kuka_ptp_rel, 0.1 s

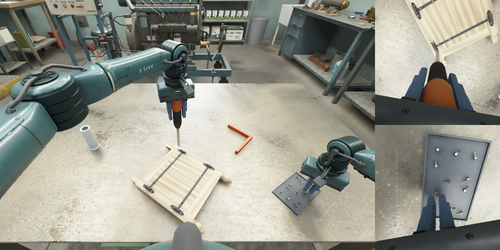R joints 30 63 -45 90 -113 79 -125, 421 -424 27, 0 1 -100, 60 80 0, 8. L joints 90 3 -90 46 -90 91 -122, 593 37 218, -1 0 -100, -26 97 0, 37. Torso joints 411. Base. Head 0 41. Camera 114 0 587, 75 0 -66, 0 -100 0

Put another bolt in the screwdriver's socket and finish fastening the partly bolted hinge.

R: GRIP(8.8)
L: PTP_REL {A1 -0.29, A2 0.20, A3 -0.11, A4 -0.07, A5 -0.10, A6 -0.30, A7 -0.27}
L: GRIP(27.3)
